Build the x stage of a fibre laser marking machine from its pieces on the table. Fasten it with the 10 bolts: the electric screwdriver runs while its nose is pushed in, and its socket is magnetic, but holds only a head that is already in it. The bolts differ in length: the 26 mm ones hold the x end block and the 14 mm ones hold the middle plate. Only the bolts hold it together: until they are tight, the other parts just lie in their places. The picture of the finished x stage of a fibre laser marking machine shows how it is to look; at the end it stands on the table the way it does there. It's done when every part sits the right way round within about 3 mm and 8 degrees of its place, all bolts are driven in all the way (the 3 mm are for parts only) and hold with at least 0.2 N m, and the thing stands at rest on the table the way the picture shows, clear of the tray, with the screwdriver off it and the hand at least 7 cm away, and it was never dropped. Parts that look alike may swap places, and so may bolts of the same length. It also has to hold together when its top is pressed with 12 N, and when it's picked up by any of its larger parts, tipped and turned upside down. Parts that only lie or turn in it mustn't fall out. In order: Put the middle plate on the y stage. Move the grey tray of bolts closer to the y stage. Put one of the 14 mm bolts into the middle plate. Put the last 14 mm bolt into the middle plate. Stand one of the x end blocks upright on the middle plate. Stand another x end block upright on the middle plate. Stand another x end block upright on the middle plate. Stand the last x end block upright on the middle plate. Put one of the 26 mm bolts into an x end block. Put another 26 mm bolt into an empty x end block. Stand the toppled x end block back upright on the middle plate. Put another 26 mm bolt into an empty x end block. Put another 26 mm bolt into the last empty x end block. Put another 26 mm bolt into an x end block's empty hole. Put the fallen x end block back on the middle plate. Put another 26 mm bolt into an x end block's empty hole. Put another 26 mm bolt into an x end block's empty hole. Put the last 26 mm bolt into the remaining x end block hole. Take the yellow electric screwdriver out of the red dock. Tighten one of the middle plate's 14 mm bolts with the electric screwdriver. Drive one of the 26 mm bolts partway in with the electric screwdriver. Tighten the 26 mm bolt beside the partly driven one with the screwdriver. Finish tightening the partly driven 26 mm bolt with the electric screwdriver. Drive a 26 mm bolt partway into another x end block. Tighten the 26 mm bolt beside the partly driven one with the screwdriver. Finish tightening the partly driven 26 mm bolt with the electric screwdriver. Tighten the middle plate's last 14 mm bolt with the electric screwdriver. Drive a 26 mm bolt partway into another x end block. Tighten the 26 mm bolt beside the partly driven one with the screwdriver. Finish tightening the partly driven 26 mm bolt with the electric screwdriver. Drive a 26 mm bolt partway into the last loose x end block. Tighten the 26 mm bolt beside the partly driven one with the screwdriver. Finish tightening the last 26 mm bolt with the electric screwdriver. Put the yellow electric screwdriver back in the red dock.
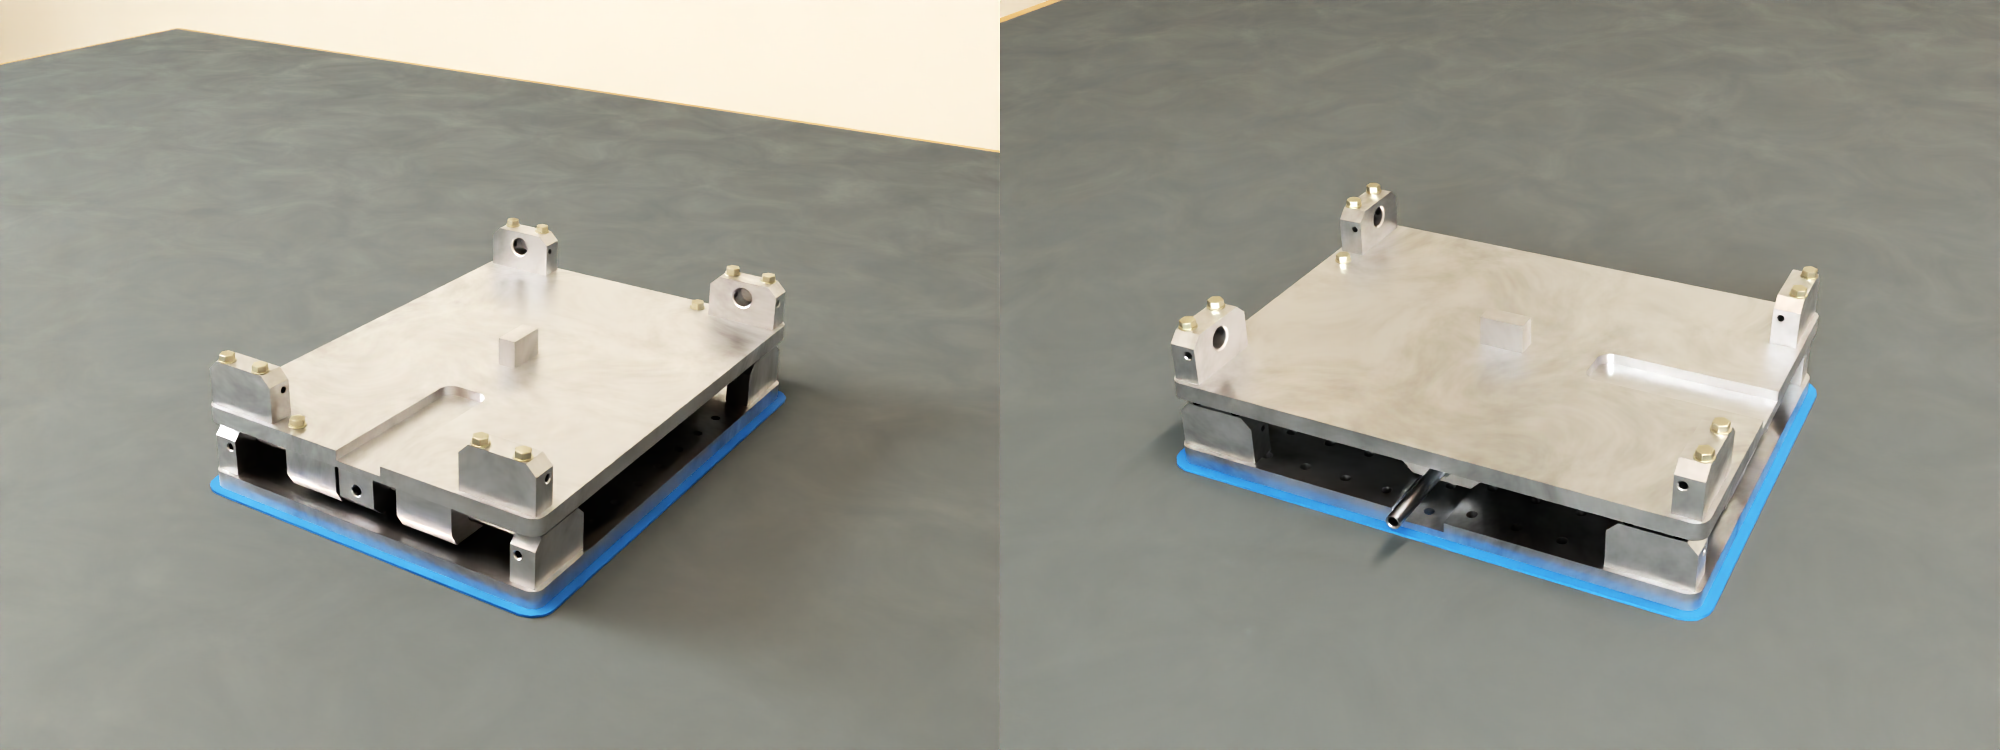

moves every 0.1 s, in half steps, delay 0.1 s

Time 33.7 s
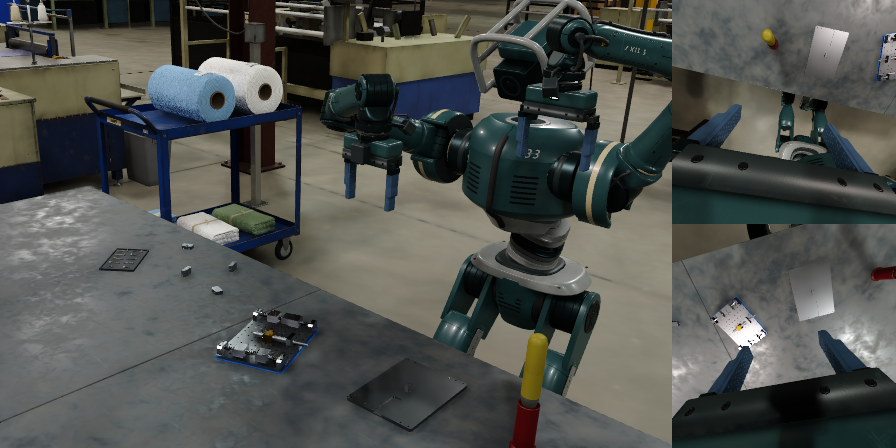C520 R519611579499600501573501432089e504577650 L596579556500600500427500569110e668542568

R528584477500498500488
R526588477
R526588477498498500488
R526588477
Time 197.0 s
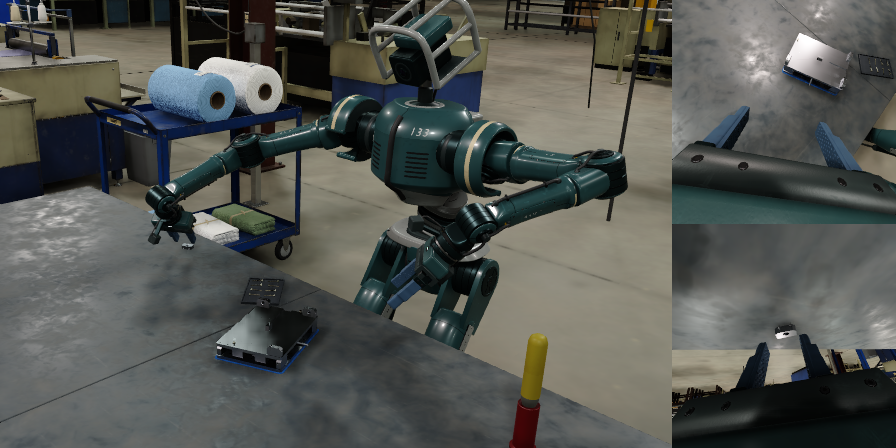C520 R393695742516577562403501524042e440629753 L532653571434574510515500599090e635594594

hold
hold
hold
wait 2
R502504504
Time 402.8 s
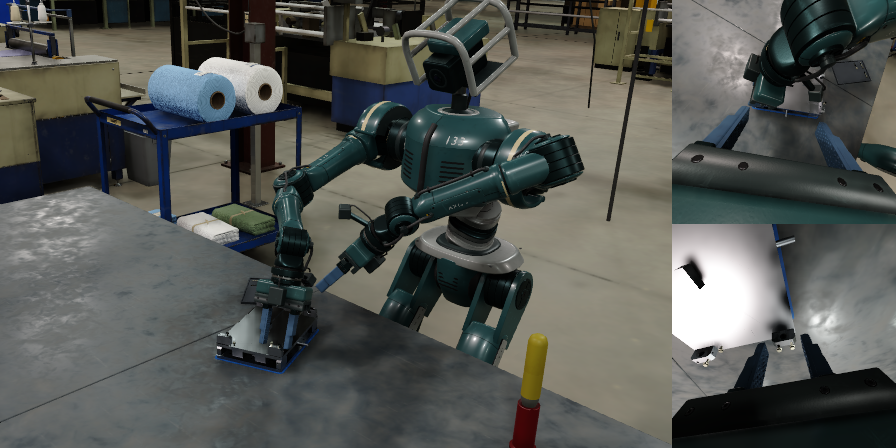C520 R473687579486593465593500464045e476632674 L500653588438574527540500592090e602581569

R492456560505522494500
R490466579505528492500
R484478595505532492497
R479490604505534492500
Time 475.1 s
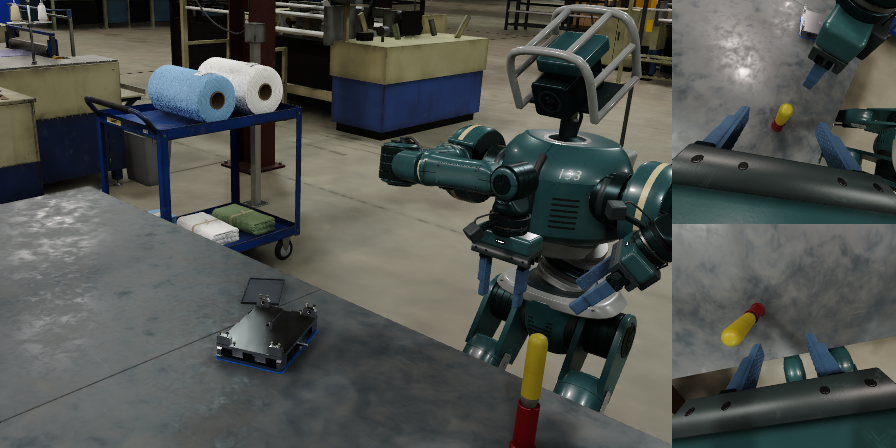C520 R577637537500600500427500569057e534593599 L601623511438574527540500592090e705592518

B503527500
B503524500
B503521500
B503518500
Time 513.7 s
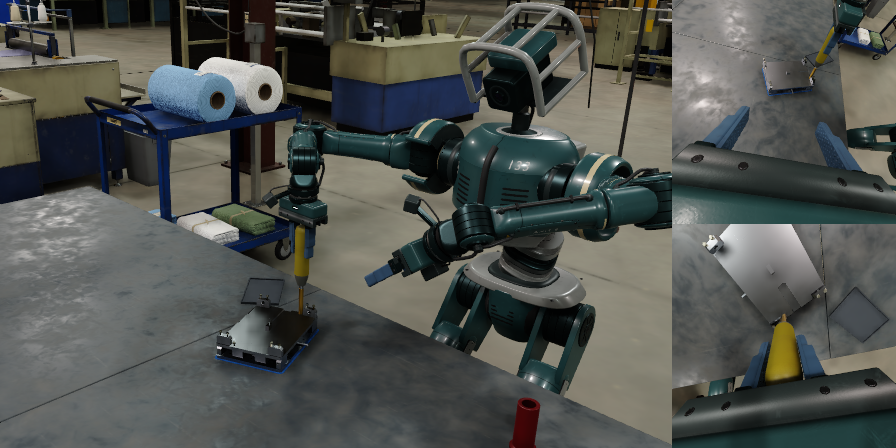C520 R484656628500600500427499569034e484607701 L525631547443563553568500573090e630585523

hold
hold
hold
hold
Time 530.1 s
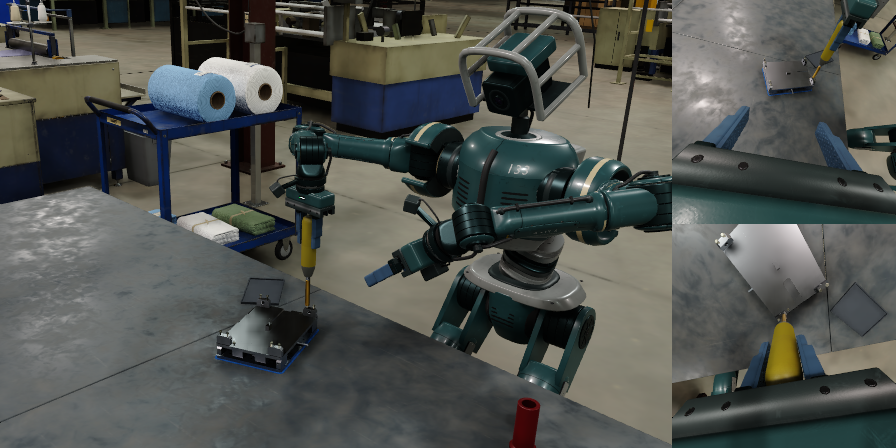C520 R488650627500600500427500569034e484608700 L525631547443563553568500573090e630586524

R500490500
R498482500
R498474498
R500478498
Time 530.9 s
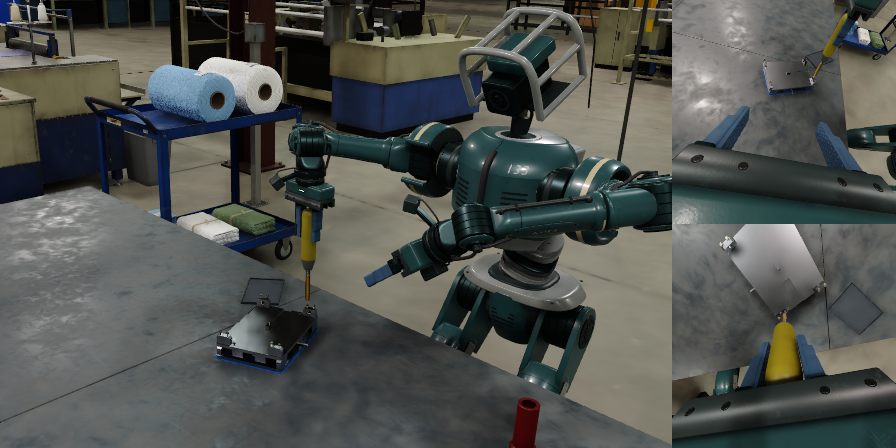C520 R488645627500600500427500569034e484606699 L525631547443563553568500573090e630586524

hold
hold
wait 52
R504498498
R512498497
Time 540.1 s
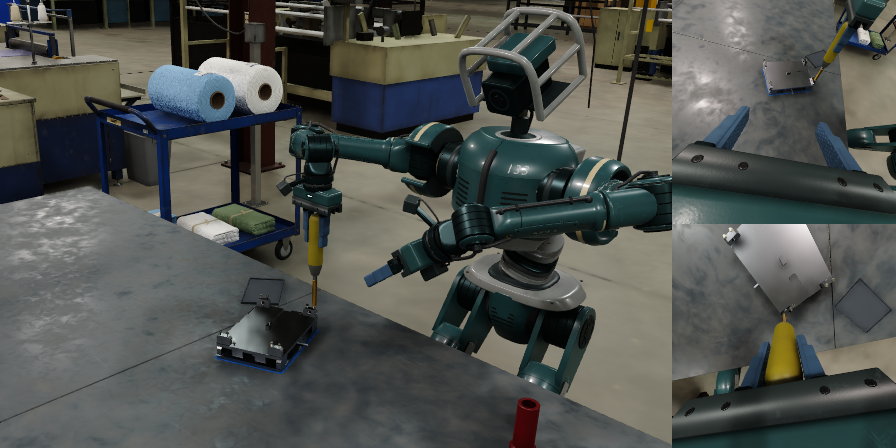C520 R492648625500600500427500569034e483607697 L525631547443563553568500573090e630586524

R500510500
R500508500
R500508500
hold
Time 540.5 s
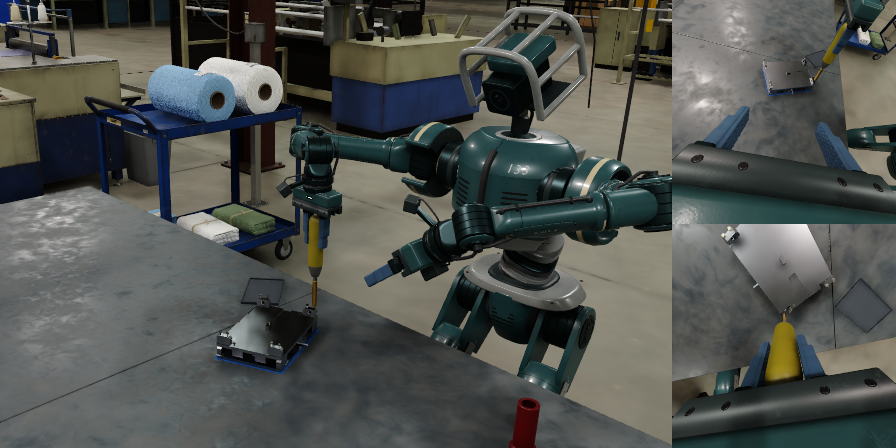C520 R492649625500600500427499569034e483607697 L525631547443563553568500573090e630586524

R500508500
R500508500
R500508500
R500508500
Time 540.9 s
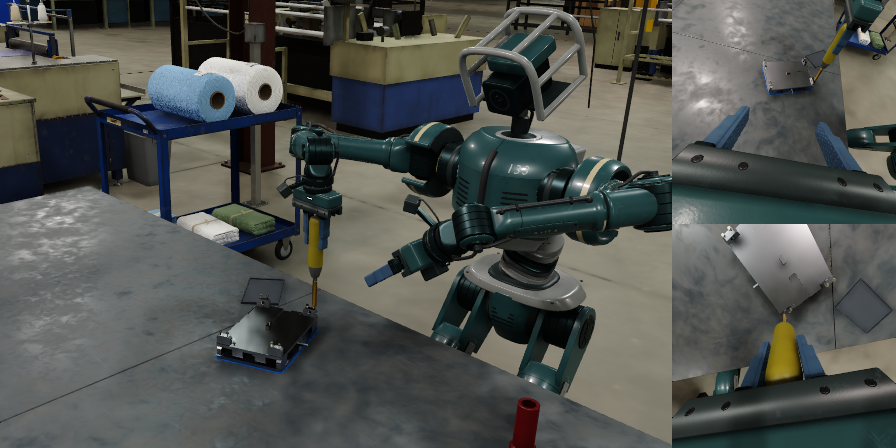C520 R492649625499600500427499569034e483608698 L525631547443563553568500573090e630586524

R500510500
hold
hold
hold
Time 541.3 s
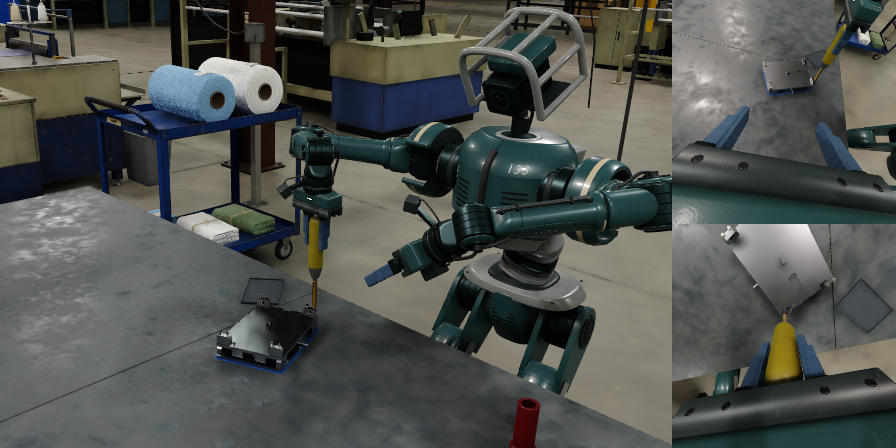C520 R492650625499600500427499569034e483608698 L525631547443563553568500573090e630586524

hold
hold
R500508500
hold
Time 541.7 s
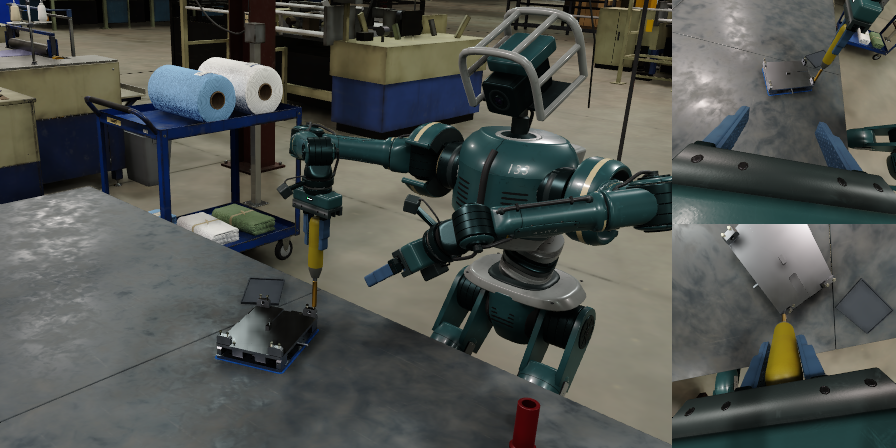C520 R492650625499600500427499569034e483608698 L525631547443563553568500573090e630586524

Re499544494
hold
R498510500
hold
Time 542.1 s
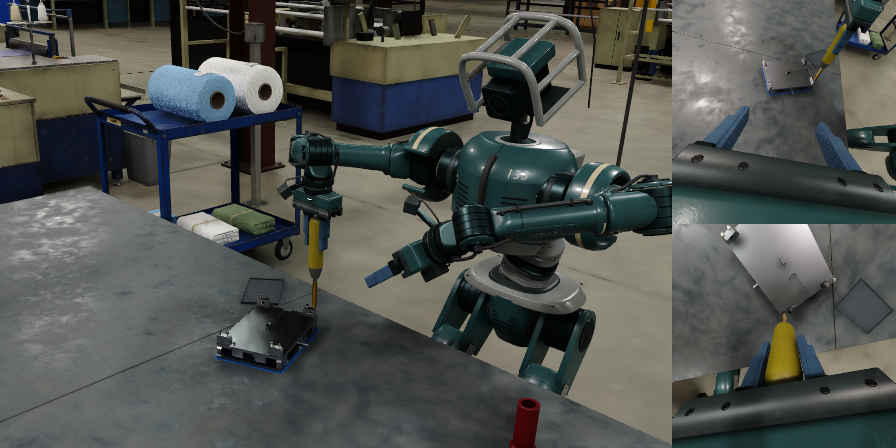C520 R492650625499600500427499569034e483613696 L525631547443563553568500573090e631587524

hold
hold
R500510500
hold
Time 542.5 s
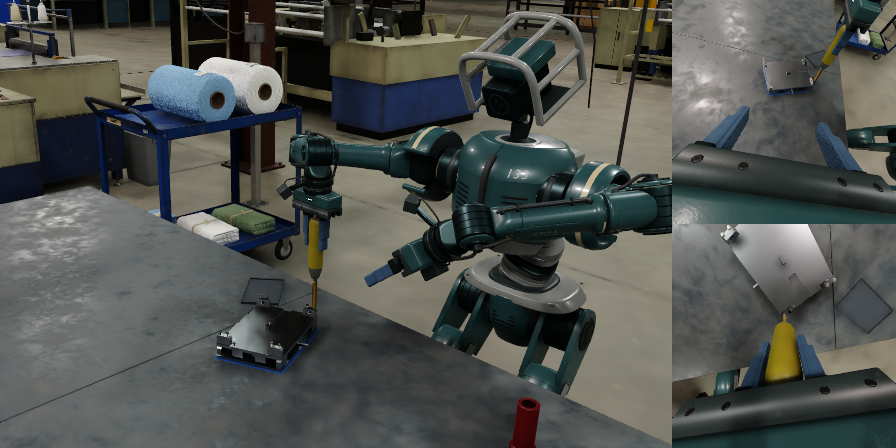C520 R492650625500600500427499569034e483613696 L525631547443563553568500573090e631587524

R500510500
hold
hold
R500510500
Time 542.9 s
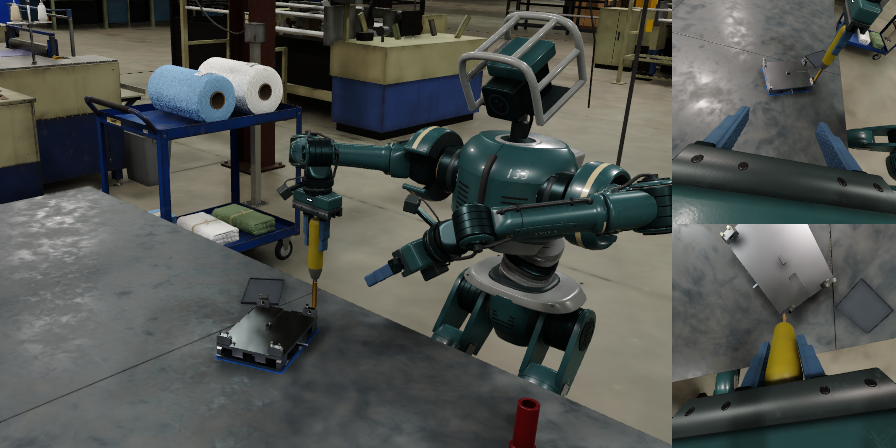C520 R492650625499600500427499569034e483613696 L525631547443563553568500573090e631587524

hold
hold
R498510500
hold
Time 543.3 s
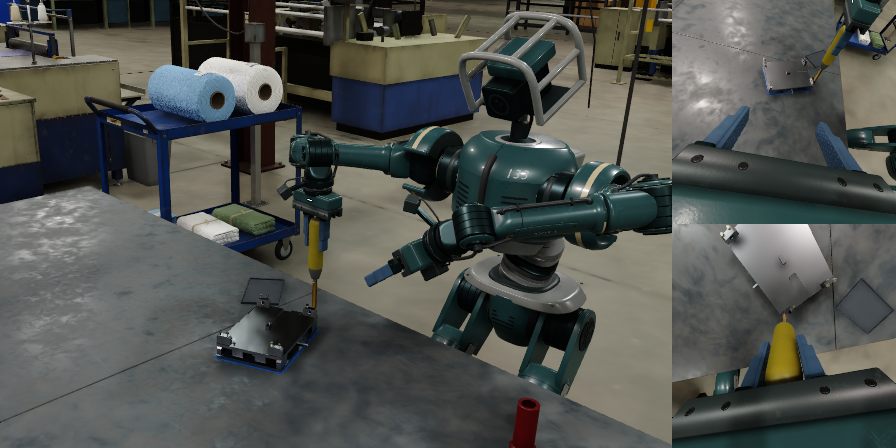C520 R492650625499600500427499569034e483613696 L525631547443563553568500573090e631587524

R500510500
hold
R500512500
hold
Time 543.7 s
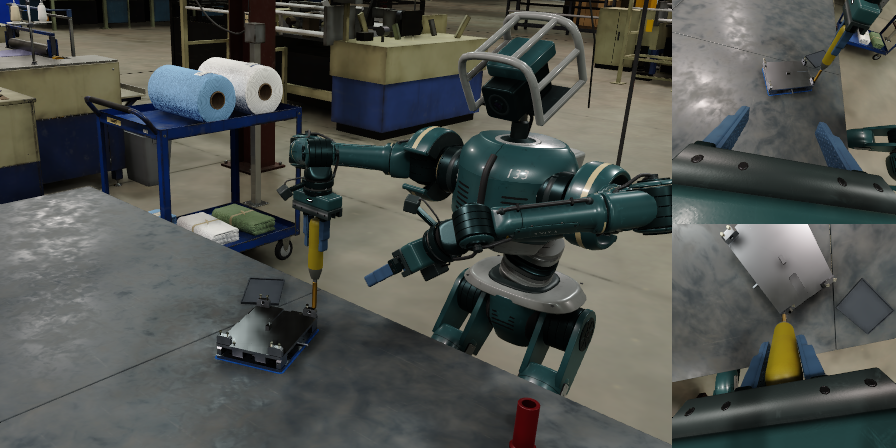C520 R492650625499600500427499569034e483613696 L525631547443563553568500573090e631587524

R500510500
hold
hold
hold
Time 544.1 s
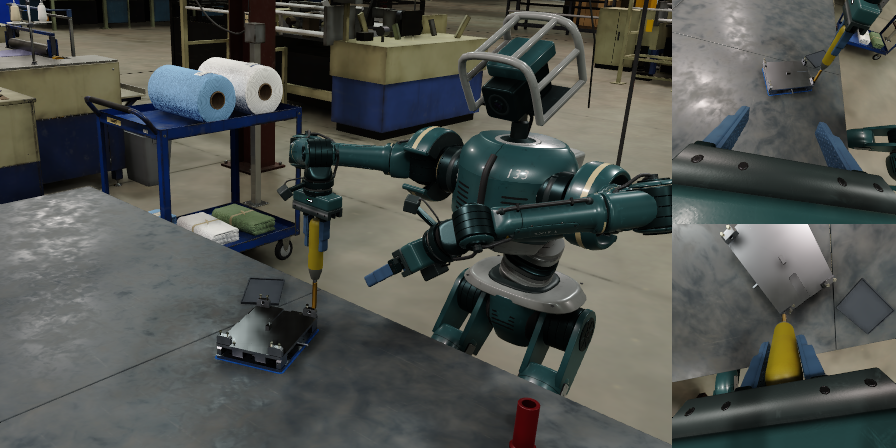C520 R492651625499600500427499569034e483613696 L525631547443563553568500573090e631587524

R498510500
hold
R500510500
hold
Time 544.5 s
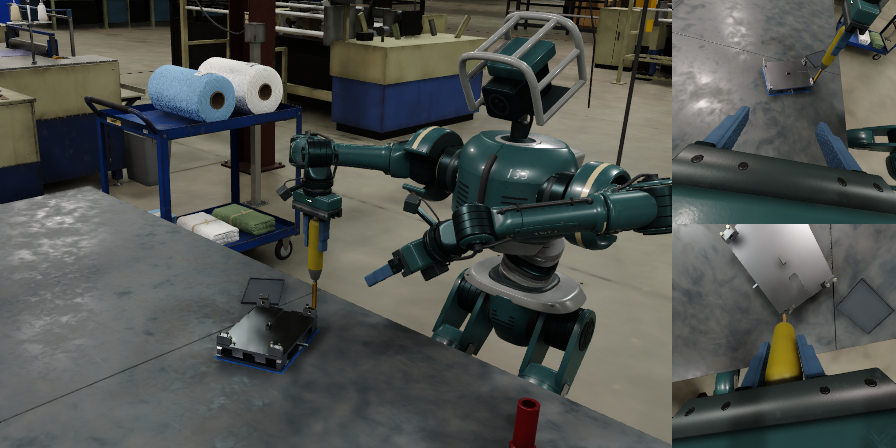C520 R492651625500600501427499569034e483613696 L525631547443563553568500573090e631587524

R500510500
hold
hold
R500512500
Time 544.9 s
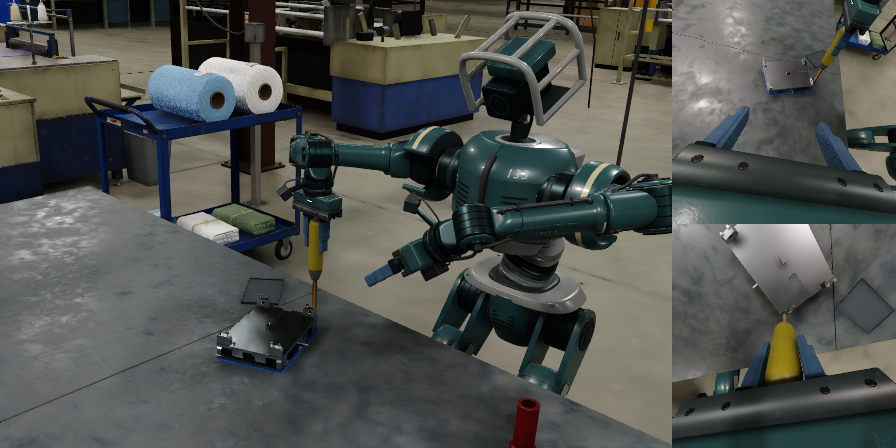C520 R492651625499600500427499569034e483613697 L525631547443563553568500573090e631587524

hold
R500510500
hold
hold
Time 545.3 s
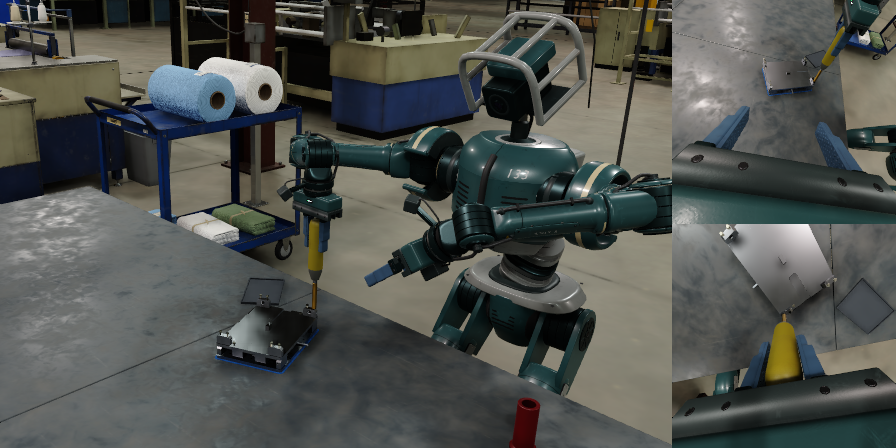C520 R492651625499600500427499569034e483613697 L525631547443563553568500573090e631587524

hold
R500510500
hold
hold
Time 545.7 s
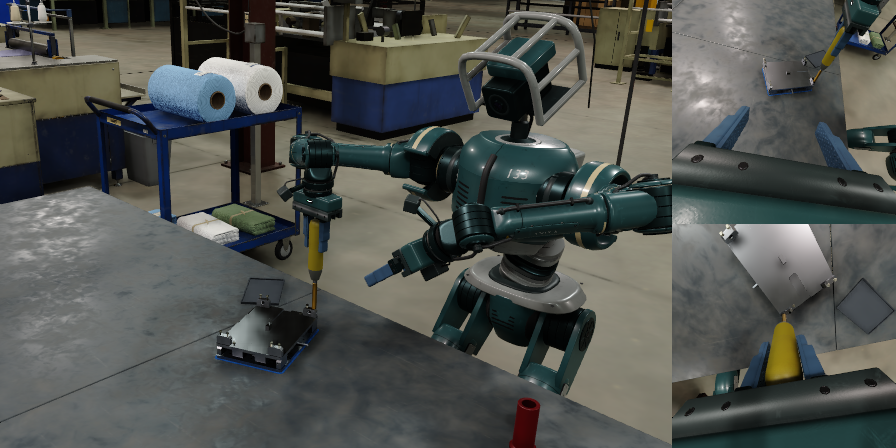C520 R492651625499600500427499569034e483613697 L525631547443563553568500573090e631587524

R498510500
hold
R500512500
R500510500
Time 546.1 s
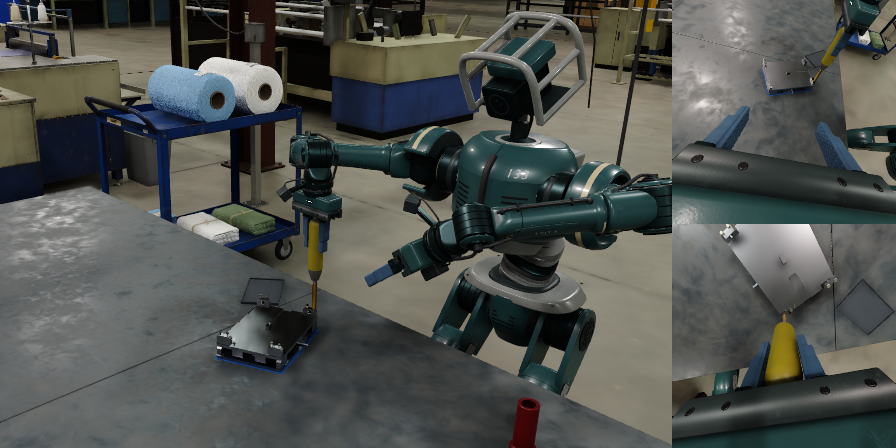C520 R492651625500600500427499568034e483614697 L525631547443563553568500573090e631587524

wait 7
R500512500
hold
hold
hold
hold
hold
hold
R500510500
R500508500
R498502500
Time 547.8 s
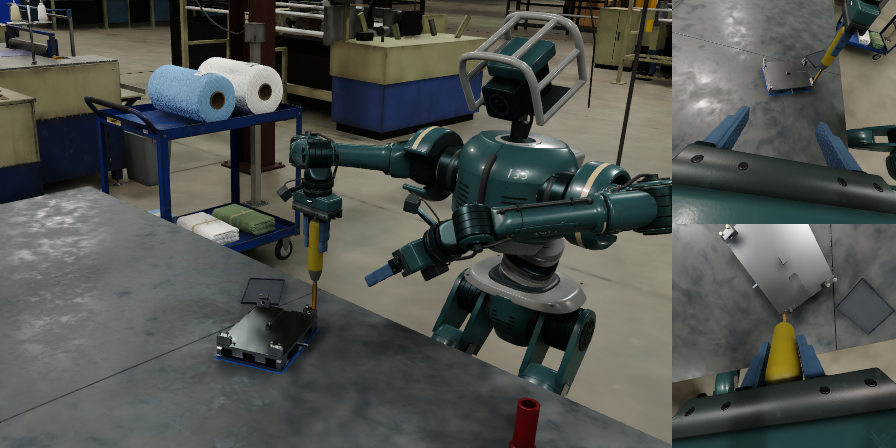C520 R492651625499600500427499569034e483614697 L525631547443563553568500573090e631587524

R500494500
R500486500
R496478502
R492468503
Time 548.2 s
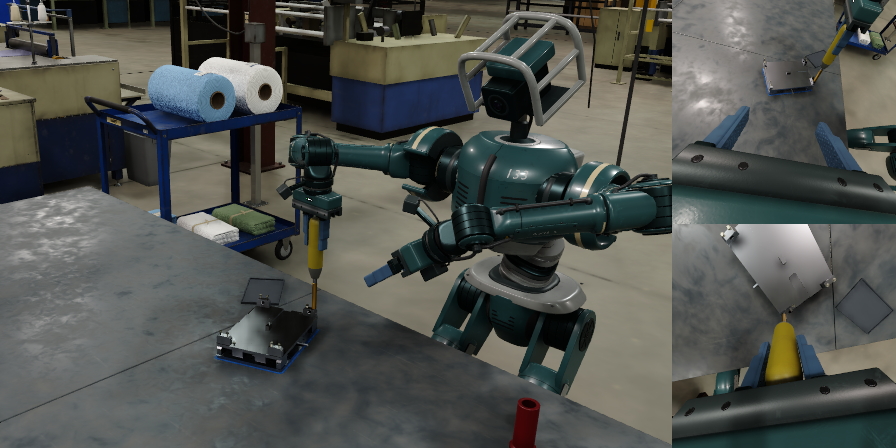C520 R492649625500600500427500569034e483613696 L525631547443563553568500573090e631587524

R487474507
R481484508
R483494506
hold
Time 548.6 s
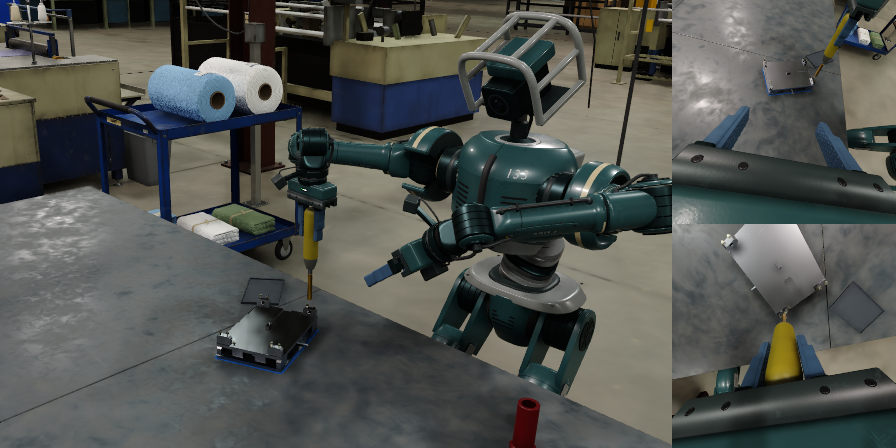C520 R488645627500600500427500569034e483612697 L525631547443563553568500573090e631587524

R498500500
hold
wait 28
R500504500
R500510500
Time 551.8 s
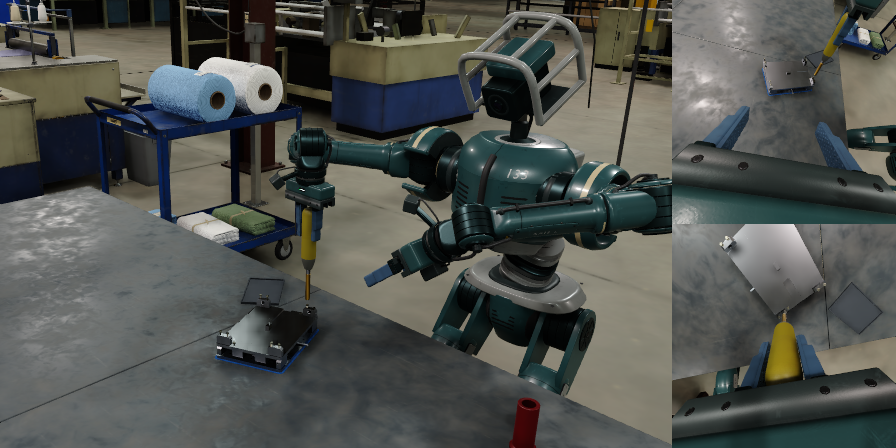C520 R488645627500600500427500569034e483612698 L525631547443563553568500573090e631587524

R500512500
R500508500
R500504500
hold
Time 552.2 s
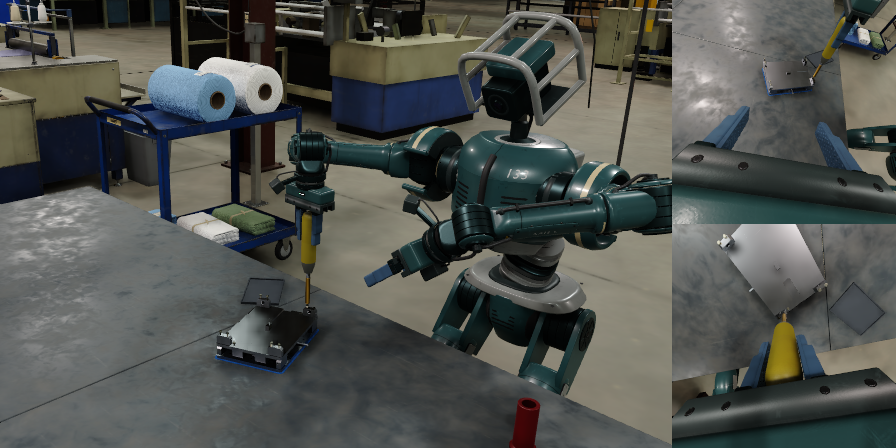C520 R488648627500600500427500569034e483613698 L525631547443563553568500573090e631587524

hold
R500500500
hold
hold
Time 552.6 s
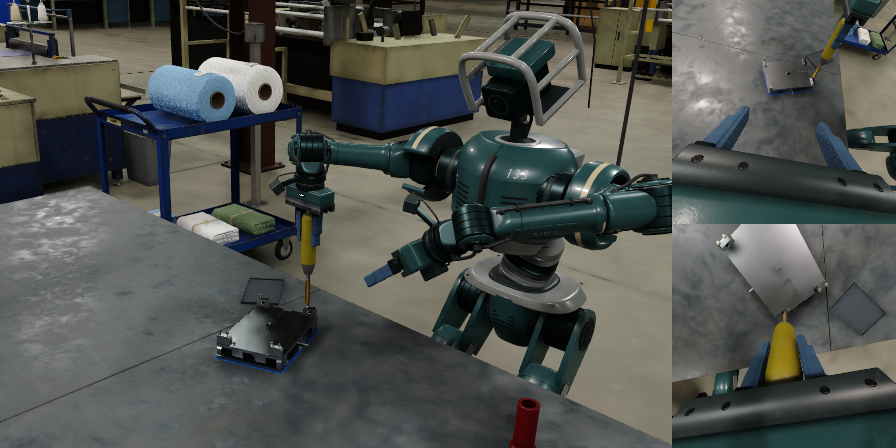C520 R488648627500600500427500569034e483613698 L525631547443563553568500573090e631587524

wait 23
R500502500
R500506500
R500510500
R502510500
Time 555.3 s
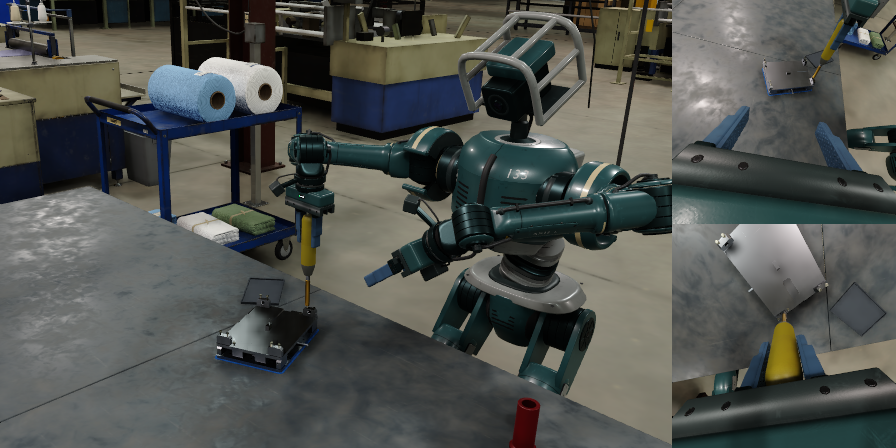C520 R488649627500600500427500569034e483613698 L525631547443563553568500573090e631587524

R500510500
R500508500
R500508500
hold
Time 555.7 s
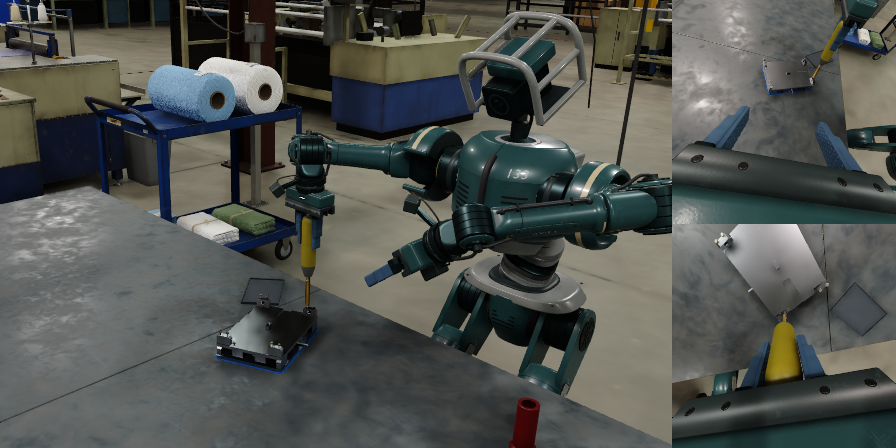C520 R488650627500600500427499569034e483613698 L525631547443563553568500573090e631587524

R500510500
hold
hold
hold
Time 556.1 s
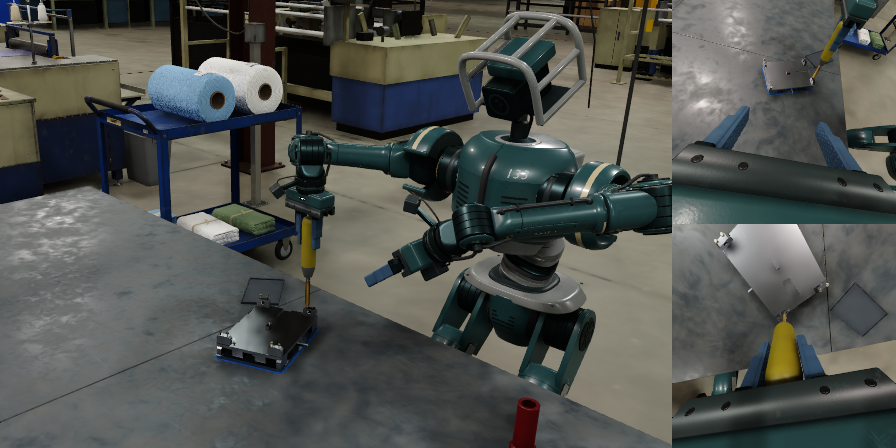C520 R488650627500600500427499569034e483614698 L525631547443563553568500573090e631587524

R500508500
R500510500
hold
hold
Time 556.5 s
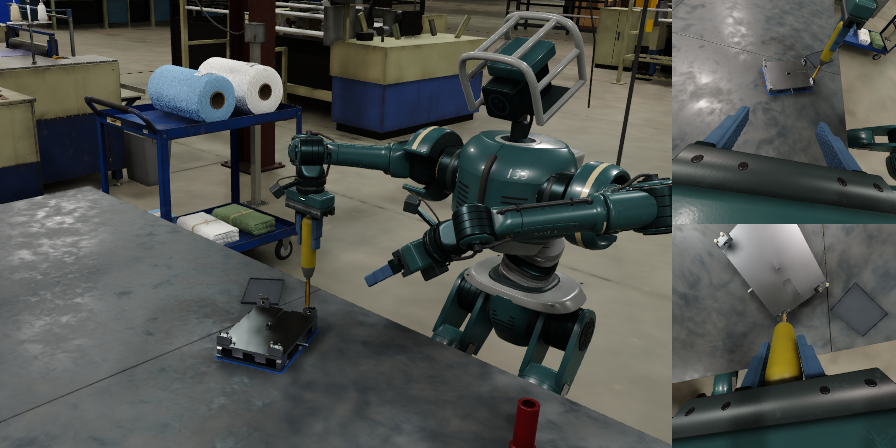C520 R488650627500600500427499569034e483614698 L525631547443563553568500573090e631587524

hold
R500510500
hold
hold
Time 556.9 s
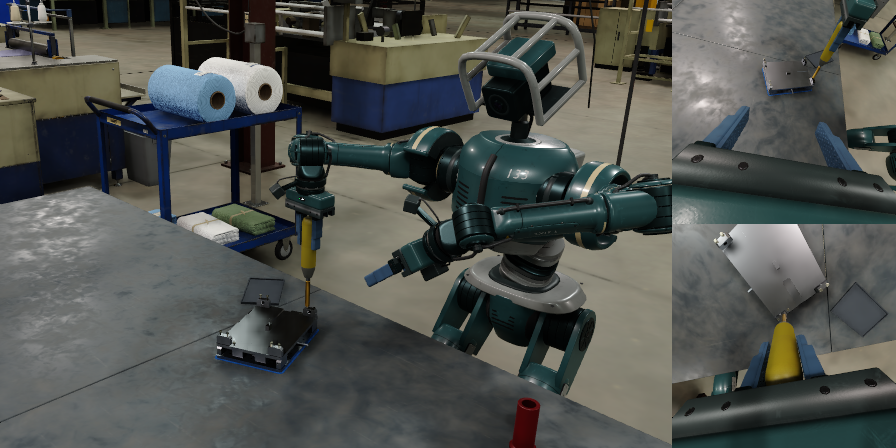C520 R488650627499600500427499569034e483614698 L525631547443563553568500573090e631587524

hold
hold
R500510500
hold
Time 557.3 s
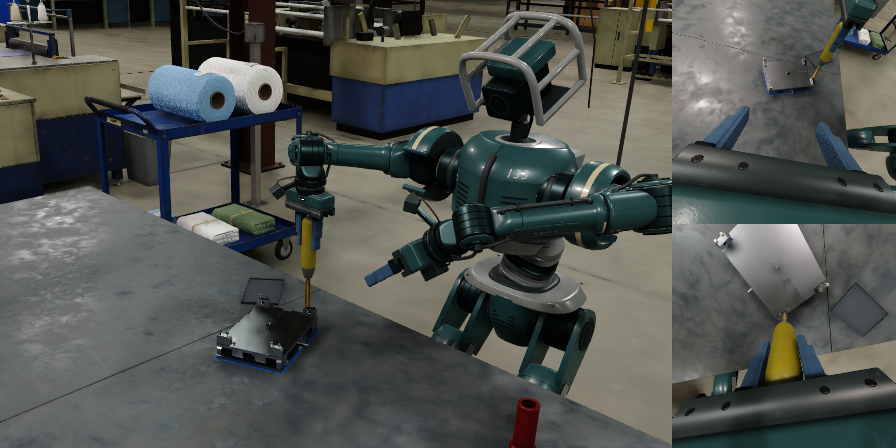C520 R488650627499600500427499569034e483614699 L525631547443563553568500573090e631587524

hold
hold
R500510500
hold
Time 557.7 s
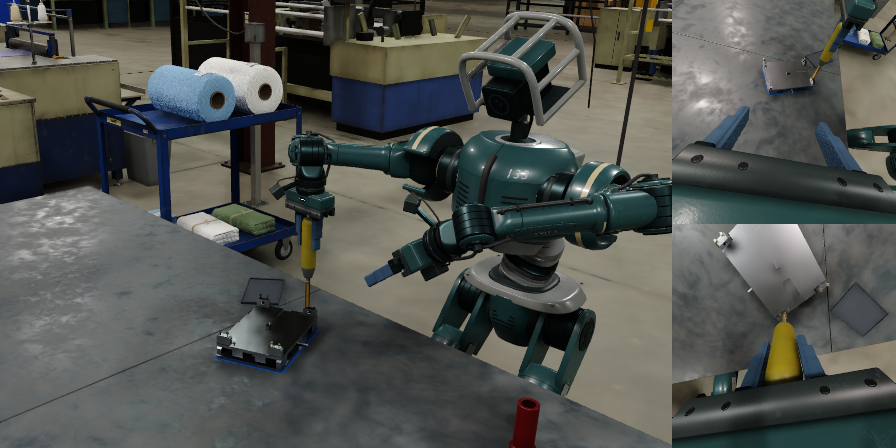C520 R488651627499600500427499569034e483614698 L525631547443563553568500573090e631587524

R500510500
hold
hold
R500510500
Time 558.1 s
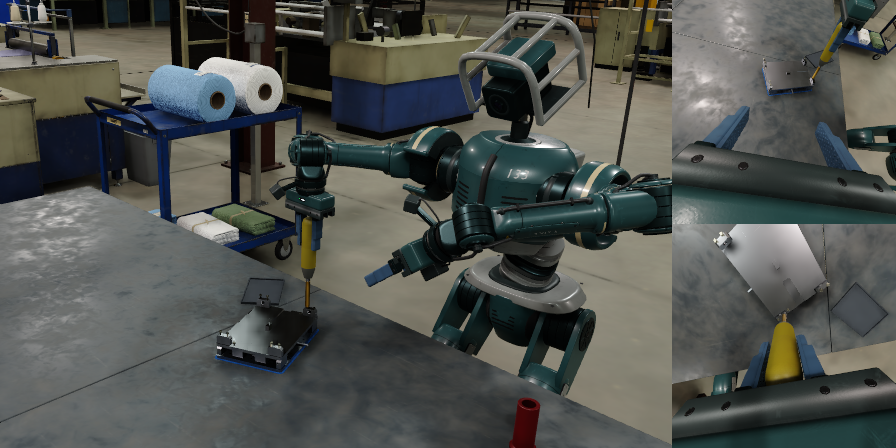C520 R488651627499600500427499569034e483614699 L525631547443563553568500573090e631587524

hold
hold
R500510500
hold
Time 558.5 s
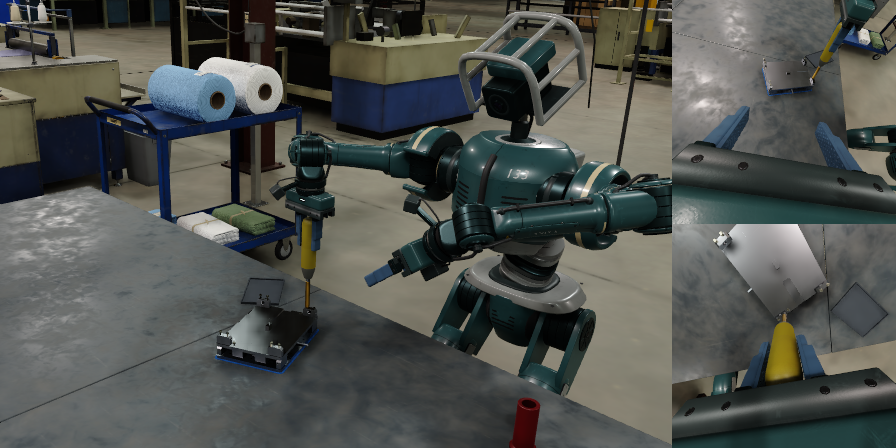C520 R488651627499600500427499569034e483614698 L525631547443563553568500573090e631587524

hold
R500510500
hold
R500510500
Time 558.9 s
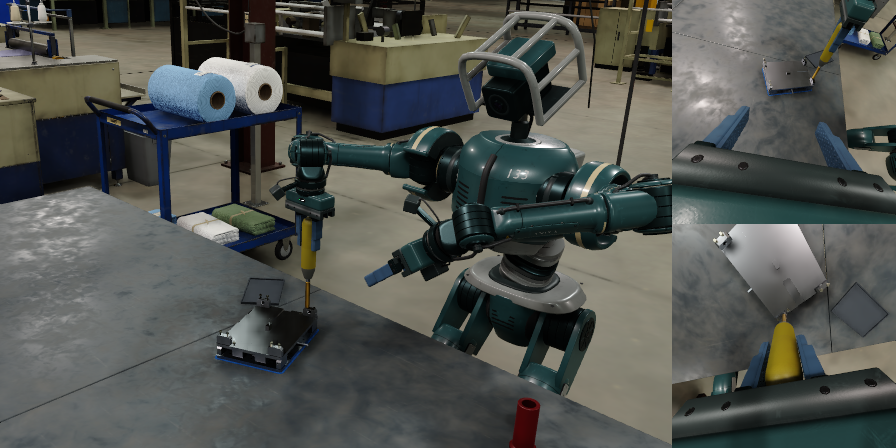C520 R488651627499600500427499569034e483614699 L525631547443563553568500573090e631587524

hold
R500510500
hold
hold
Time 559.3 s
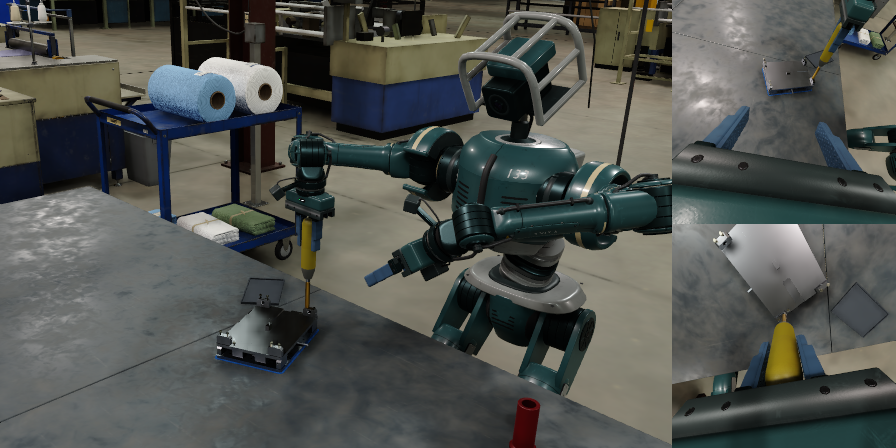C520 R488651627499600500427499568034e483614699 L525631547443563553568500573090e631587524

hold
hold
hold
hold
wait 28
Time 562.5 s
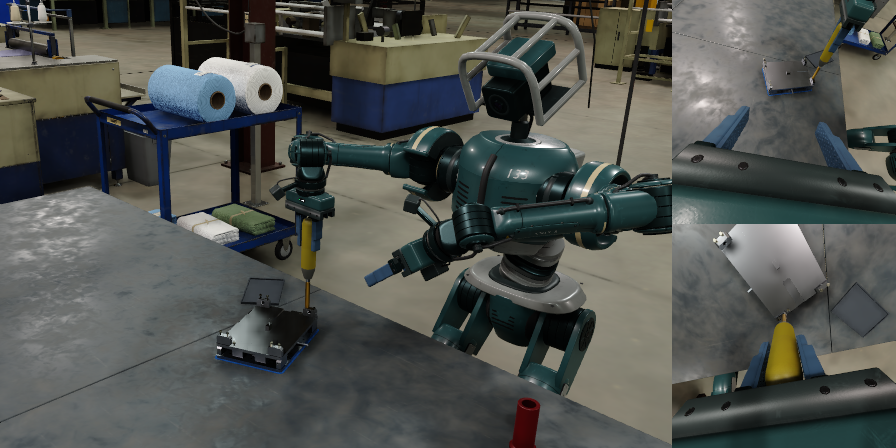C520 R488651627499600500427499569034e483614699 L525631547443563553568500573090e631587524

hold
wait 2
R500508502
R500502502
R498492502
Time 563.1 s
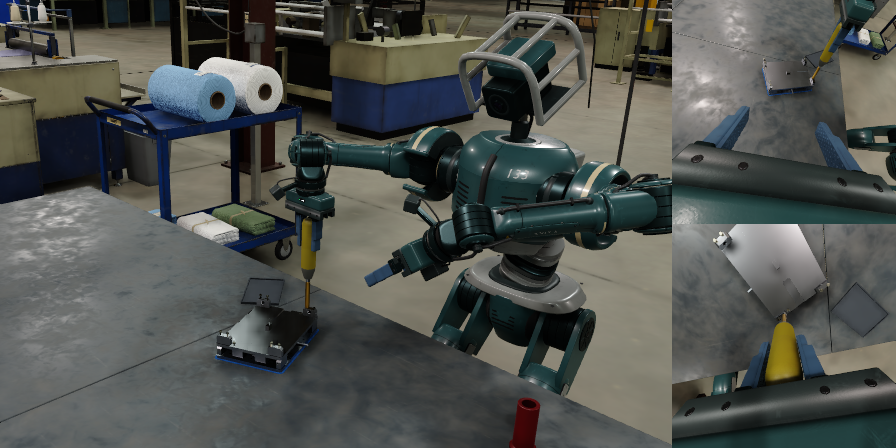C520 R488651627499600500427499569034e484614699 L525631547443563553568500573090e631587524

R494480501
R479470508
R462460516
R448466521
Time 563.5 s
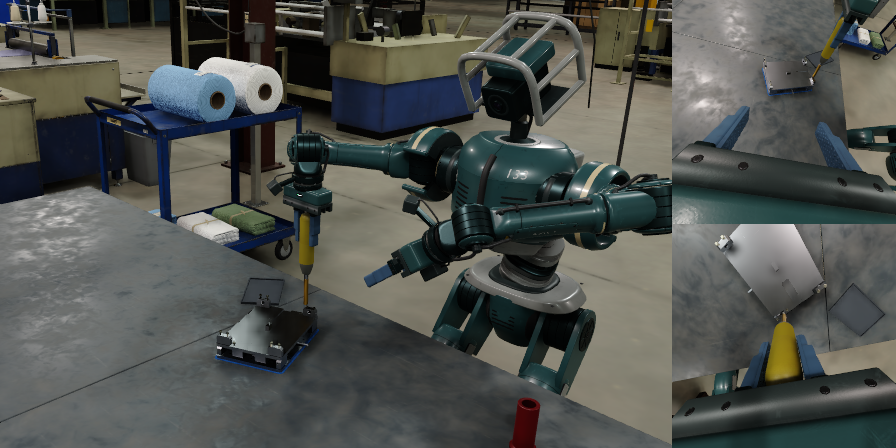C520 R486647628500600500427500569034e484613699 L525631547443563553568500573090e631587524

R435472524
R431484527
R431496529
R445506523
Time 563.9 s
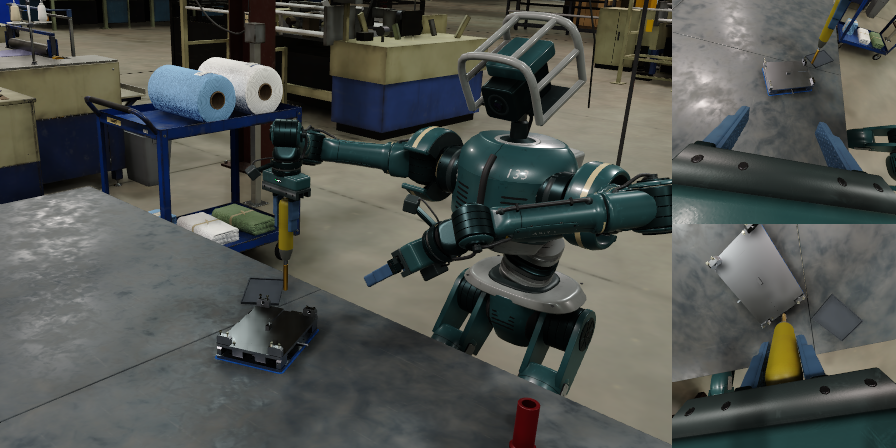C520 R472642633500600500427500569034e484612702 L525631547443563553568500573090e631587524

R464512515
R483514506
R494510501
hold
